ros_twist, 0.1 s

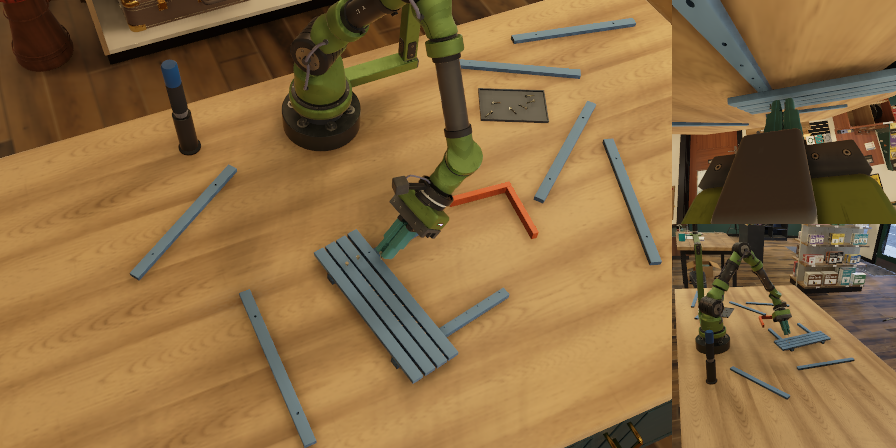R 388 -24 53, 14 -68 -72, 98 20 0, 6. Camera 1026 -385 1171, -53 22 -82, 38 92 -1

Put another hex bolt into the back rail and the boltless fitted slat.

twist: {linear: {x: -0.026, y: -0.011, z: 0.000}, angular: {x: 0.00, y: 0.00, z: 0.00}}
gripper: {position: 0.007}
